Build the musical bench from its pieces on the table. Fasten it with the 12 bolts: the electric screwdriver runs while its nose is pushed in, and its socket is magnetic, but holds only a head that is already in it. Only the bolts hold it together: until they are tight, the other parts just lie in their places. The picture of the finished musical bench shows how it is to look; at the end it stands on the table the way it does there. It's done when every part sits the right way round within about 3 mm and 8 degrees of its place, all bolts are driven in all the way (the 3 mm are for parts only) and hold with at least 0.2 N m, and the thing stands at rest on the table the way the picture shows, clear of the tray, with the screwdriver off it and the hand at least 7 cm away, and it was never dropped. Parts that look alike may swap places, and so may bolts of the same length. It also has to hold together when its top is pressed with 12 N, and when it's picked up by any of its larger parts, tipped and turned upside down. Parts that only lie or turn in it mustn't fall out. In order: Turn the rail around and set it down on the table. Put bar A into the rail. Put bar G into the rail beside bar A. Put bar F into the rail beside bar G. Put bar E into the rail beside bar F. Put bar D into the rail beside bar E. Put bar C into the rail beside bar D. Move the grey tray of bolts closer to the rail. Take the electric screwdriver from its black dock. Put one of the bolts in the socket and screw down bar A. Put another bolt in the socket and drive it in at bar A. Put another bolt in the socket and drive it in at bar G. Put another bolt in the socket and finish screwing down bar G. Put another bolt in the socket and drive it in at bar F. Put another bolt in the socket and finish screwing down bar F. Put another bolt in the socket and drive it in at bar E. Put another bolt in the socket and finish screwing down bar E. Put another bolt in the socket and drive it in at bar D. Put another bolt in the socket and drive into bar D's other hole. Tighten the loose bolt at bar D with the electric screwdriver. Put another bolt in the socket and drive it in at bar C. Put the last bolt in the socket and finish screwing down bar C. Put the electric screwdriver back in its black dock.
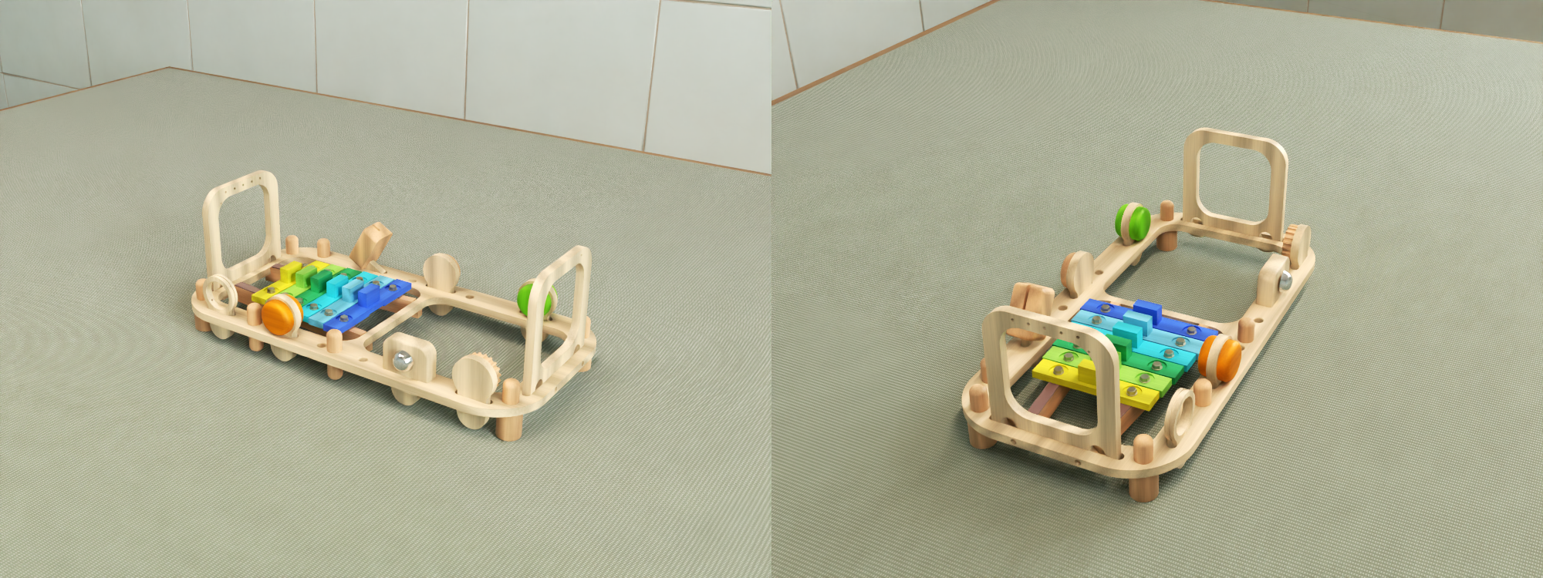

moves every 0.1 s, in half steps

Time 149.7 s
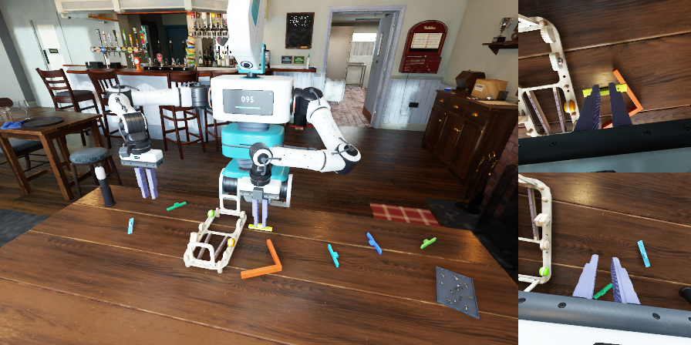C526 R406615441501600498401501517024e365540505 L499636425497600500598503480017e575579446

L406500467
L409500466
L409502464
L407502461
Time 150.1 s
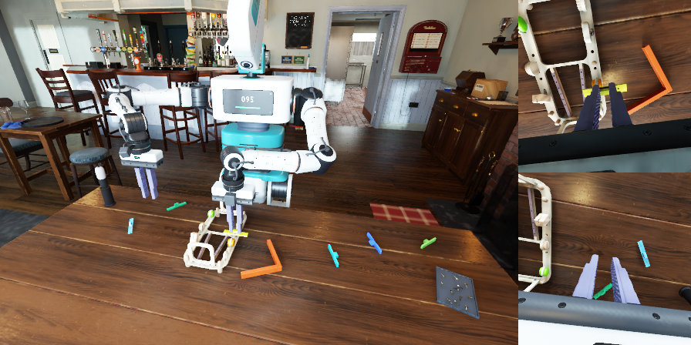C526 R406615441501600498401501517024e365540505 L478636418497600500598503480017e553577442

L409508462
L415520465e407474508
L432528472
L452532484
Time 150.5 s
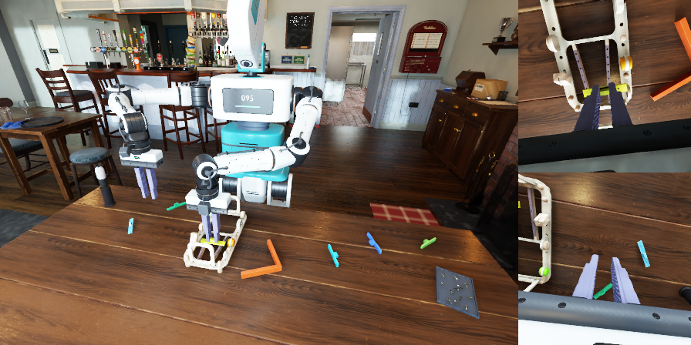C526 R406615441501600498401501517024e365539505 L461641411497600500598503480017e532572444

L473524491
L491512494
hold
hold
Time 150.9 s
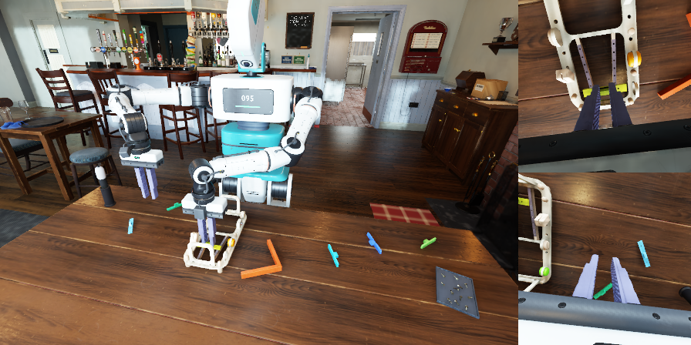C526 R406615441501600498401501517024e365540505 L459643411496600499598503480017e528572446

hold
hold
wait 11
L497508504
L497520508500502498500
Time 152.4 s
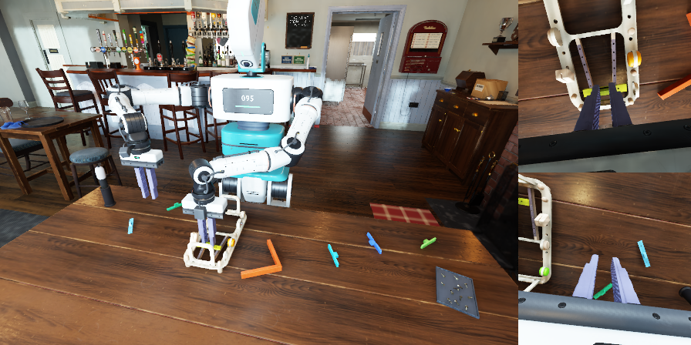C526 R406615441501600498401501517024e365540505 L458644411496600499598503480017e528572446

L497524506
L495522503
L498518502
L498510500
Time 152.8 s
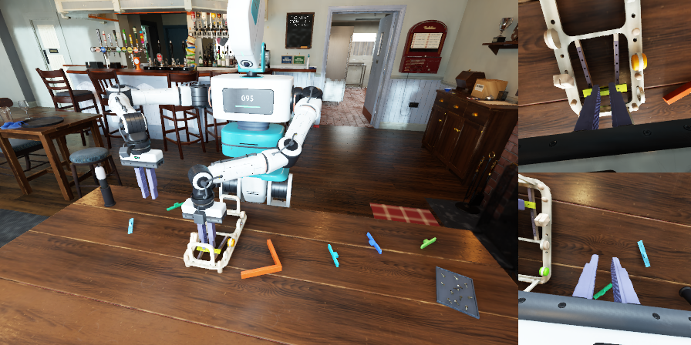C526 R406615441501600498401501517024e365540505 L458649412497600499598502479017e526574447

L498504498
L498504498
L498504500
hold
hold
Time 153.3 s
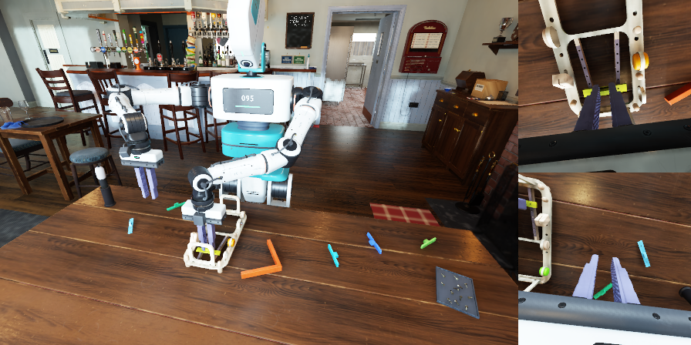C526 R406615441501600498401501517024e365540505 L457650411497600499598503479017e525574448

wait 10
L502502502
hold
hold
hold
hold
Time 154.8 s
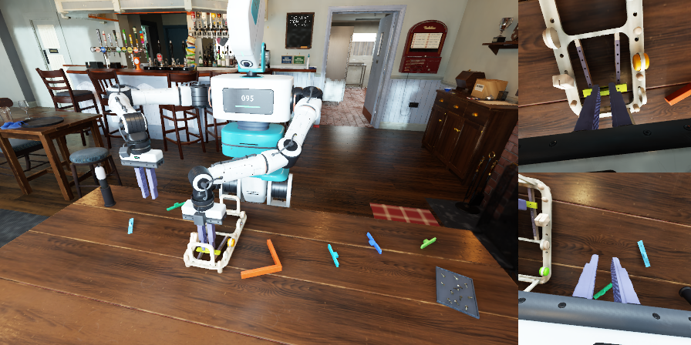C526 R406615441501600498401501517024e365540505 L457650412497600499598503479017e526574448

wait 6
L502502500500500500515
L502502500500500500510
hold
hold
